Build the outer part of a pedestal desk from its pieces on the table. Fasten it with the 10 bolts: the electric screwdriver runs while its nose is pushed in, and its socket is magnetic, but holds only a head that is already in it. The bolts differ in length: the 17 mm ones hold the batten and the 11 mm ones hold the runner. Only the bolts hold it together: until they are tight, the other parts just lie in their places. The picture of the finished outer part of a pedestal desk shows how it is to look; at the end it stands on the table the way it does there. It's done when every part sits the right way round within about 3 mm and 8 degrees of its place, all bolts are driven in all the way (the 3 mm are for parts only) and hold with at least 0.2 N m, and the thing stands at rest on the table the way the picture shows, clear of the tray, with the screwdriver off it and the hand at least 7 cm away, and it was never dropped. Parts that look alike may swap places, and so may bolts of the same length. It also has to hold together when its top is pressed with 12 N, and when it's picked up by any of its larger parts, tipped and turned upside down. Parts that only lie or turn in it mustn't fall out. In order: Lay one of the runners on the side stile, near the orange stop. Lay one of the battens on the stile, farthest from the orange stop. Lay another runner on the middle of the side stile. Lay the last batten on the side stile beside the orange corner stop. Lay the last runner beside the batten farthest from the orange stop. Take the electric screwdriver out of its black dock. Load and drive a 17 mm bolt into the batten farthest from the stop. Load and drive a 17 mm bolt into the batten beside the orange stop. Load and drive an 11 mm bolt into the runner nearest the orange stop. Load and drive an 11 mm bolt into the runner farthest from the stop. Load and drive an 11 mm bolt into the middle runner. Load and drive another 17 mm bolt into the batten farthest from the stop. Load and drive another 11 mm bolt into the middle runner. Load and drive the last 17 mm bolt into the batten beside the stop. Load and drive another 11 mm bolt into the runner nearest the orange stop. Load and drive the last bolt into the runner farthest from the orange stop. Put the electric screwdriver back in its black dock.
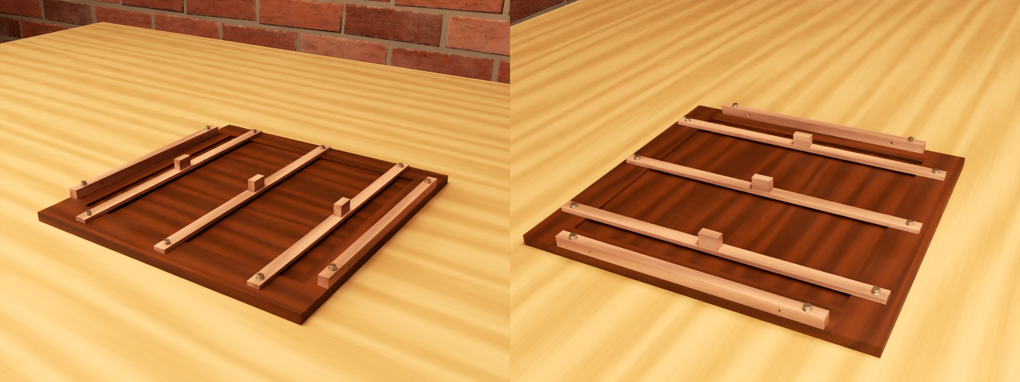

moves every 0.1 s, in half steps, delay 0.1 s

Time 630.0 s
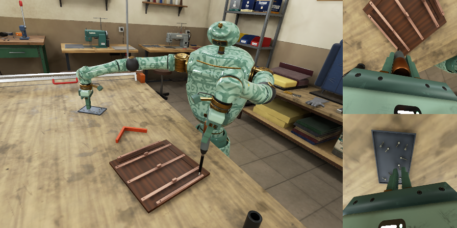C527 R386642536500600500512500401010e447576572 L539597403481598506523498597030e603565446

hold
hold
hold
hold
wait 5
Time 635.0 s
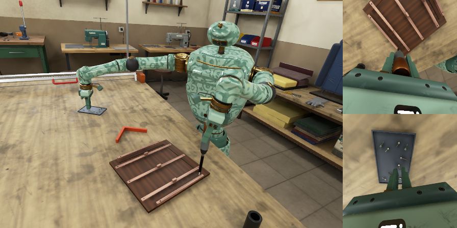C527 R386642536500600500512500401010e447576572 L539597403481598506523498597030e603565446

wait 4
L503496501
L505496502
L507498501
L507500501
L507500501
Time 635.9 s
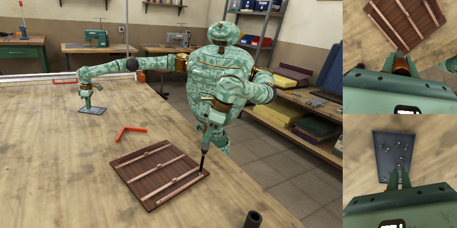C527 R386642536500600500512500401010e447576572 L540597403481598506523499597030e604565445

L507500501
R500500500 L507500501
R500504500 L505500502
R500508500 L503502501
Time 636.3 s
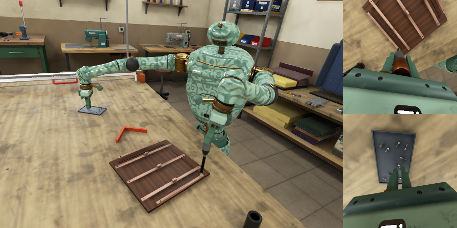C527 R385642536500600500512500401010e447576572 L541598403481598506523499597030e606566444

R500508500 L501502502
R501508502 L501500502
R501506502 L501500502
R499506503 L501500502
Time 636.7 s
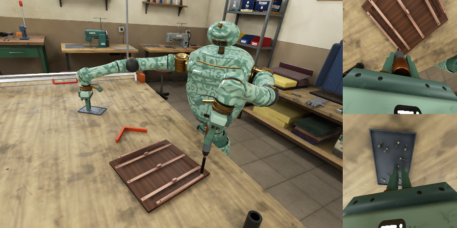C527 R385644535500600500512500401010e447577571 L541599403481598506523498597030e606567444

R501498502 L501496502
hold
hold
R500498500
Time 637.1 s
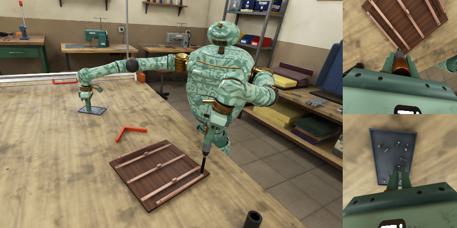C527 R385644536500600500512500401010e447577571 L541599403481598506523498597030e606567444

hold
hold
hold
hold
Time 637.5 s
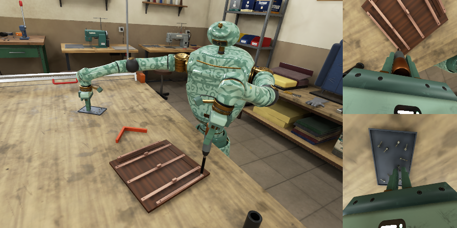C527 R385644535500600500512500401010e447577571 L541599403481598506523498597030e606567444

hold
hold
hold
hold
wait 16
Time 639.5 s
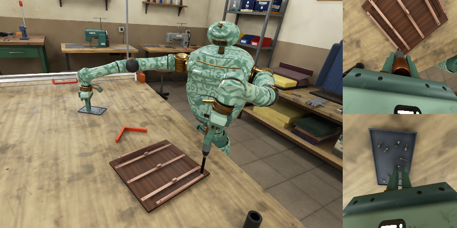C527 R385644535500600500512500401010e447577571 L541599403481598506523498597030e606567444

hold
hold
hold
hold
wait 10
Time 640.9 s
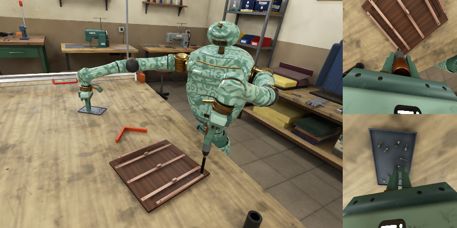C527 R385644535500600500512500401010e447577571 L541599403481598506523498597030e606567444

hold
hold
hold
hold
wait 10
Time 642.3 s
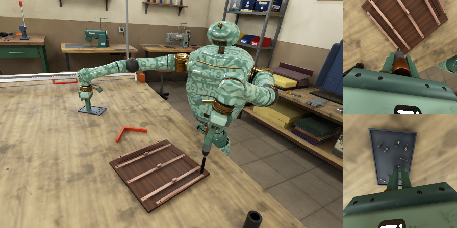C527 R385644535500600500512500401010e447577571 L541599403481598506523498597030e606567444

hold
hold
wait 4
L501498502
L499500503
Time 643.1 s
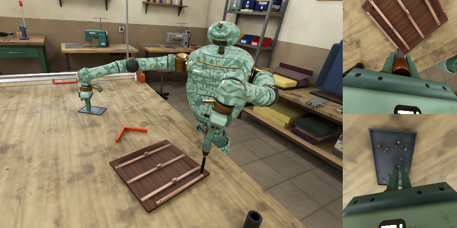C527 R385644535500600500512500401010e447577571 L541599403481598506523498597030e606567444

L499500503
L499500503
L497500503
hold
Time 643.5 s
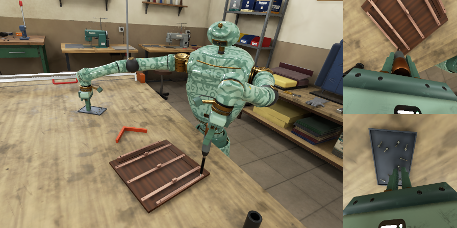C527 R385644535500600500512500401010e447577571 L541600403481598506523498597030e606567444

hold
L503498501
L504500500
L506500499
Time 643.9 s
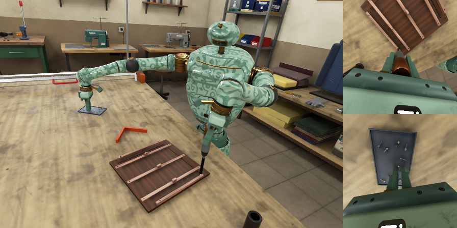C527 R385644535500600500512500401010e447577571 L541600403481598506523498597030e606567444

L504500498
hold
hold
hold
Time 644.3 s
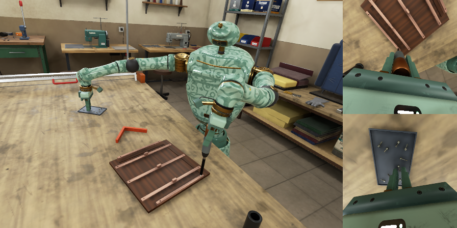C527 R385644535500600500512500401010e447577571 L541601403481598506523498597030e606568444

hold
hold
Le496510502
hold
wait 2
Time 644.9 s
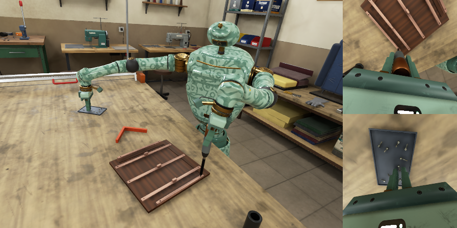C527 R385644535500600500512500401010e447578571 L541601403481598506523498597030e606569444

hold
hold
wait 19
R501502502
R501506502
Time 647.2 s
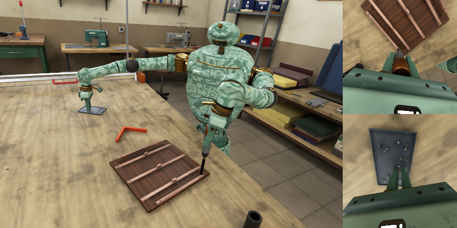C527 R385644535500600500512500401010e447577571 L541601403481598506523499597030e605569444

R501506502
R498504501
hold
hold
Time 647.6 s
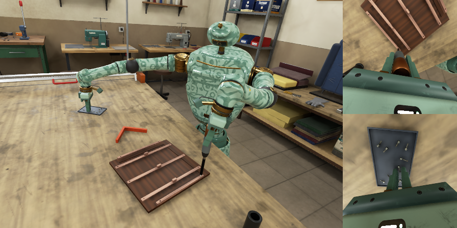C527 R385646535500600500512500401010e447578570 L541601403481598506523499597030e605569444

hold
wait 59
L502500504
L500502504
L496502506
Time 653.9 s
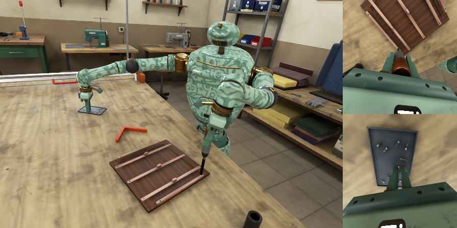C527 R385646536500600500512500401010e447578570 L541601403481598506523499597030e606569444

hold
L503500501
L507502497
L507502497
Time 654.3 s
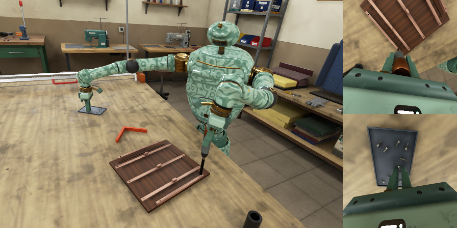C527 R385646536500600500512500401010e447578570 L541601403481598506523499597030e606570444

L507502497
L506500498
L506500499
L504500505
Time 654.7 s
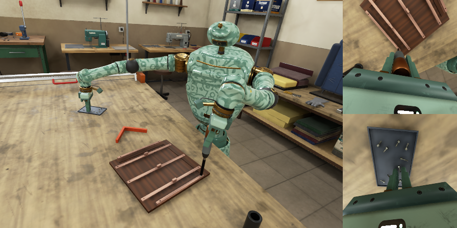C527 R385646536500600500512500401010e447578570 L542602403480598507523498597030e606570444

L502500506
L497502503
L496500500
L493500499
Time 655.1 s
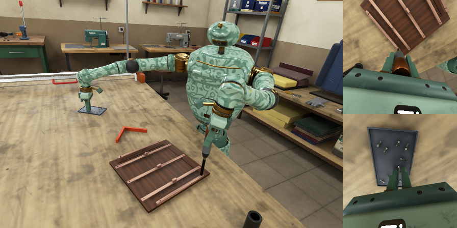C527 R385646536500600500512500401010e447578570 L542602403480598505523499597030e607571444

L495500498
L496500500
L497500499
L502500495
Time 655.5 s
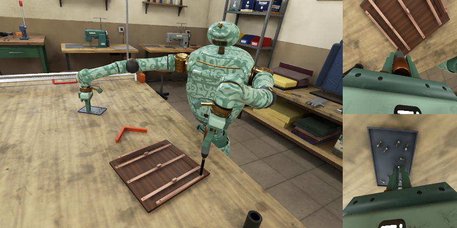C527 R385646536500600500512500401010e447578570 L541602403481598506523498597030e604569445

L505500496
L503500503
L503500507
L501498508
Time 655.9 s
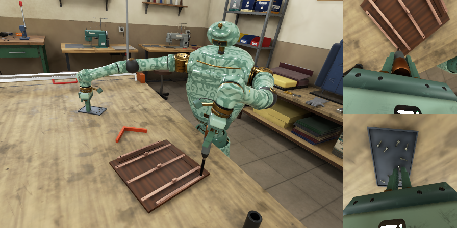C527 R385646536500600500512500401010e447578570 L541602403481598506523498597030e605570445

L501498506
L501500508
L502500506
L501500497
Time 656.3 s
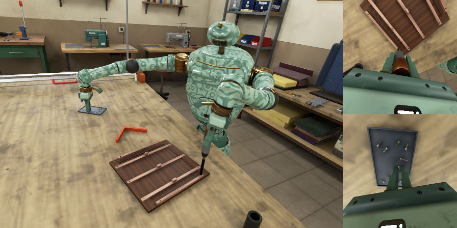C527 R385646536500600500512500401010e447578570 L541602404481598505523500597030e607571444

L502500495
L501500497
hold
hold
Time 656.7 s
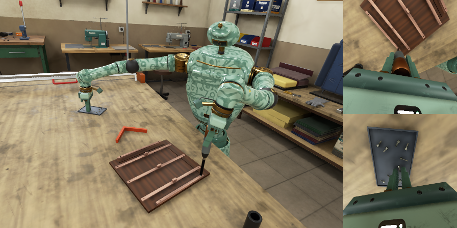C527 R385646536500600500512500401010e447578570 L541602403480598506523499597030e606570444

hold
Le493510503
hold
hold
hold
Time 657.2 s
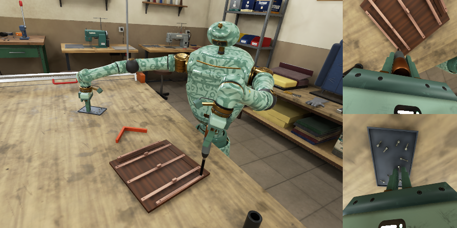C527 R385646536500600500512500401010e447578570 L541602403481598506523499597030e605571445

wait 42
L501502502
L501504502
L500506500
hold
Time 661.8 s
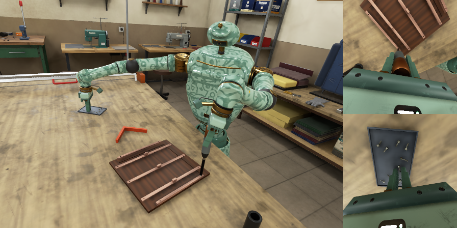C527 R385646536500600500512500401010e447578570 L541602403481598506523499597030e605572445

hold
hold
L503504501
hold
hold
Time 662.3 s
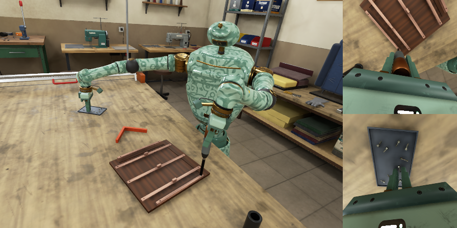C527 R385646536500600500512500401010e447578570 L541602403481598506523499597030e605572445

hold
R501500502500500500490
L500506500
R500498500
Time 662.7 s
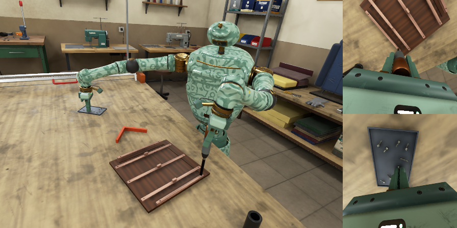C527 R385646536500600500512500401002e447578570 L541602403480598506523499597030e605572444

hold
L501506502
hold
R502498499
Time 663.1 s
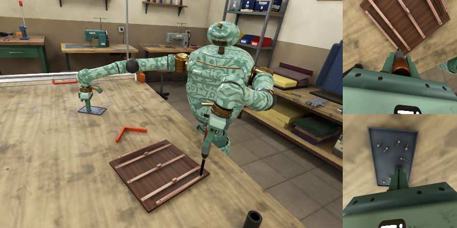C527 R385646536500600500512500401002e447578570 L541602403481598506523499597030e605572445

R502490499 L502506499
R504480498
R519470483497502499500
R539466464496506495500 L501506502
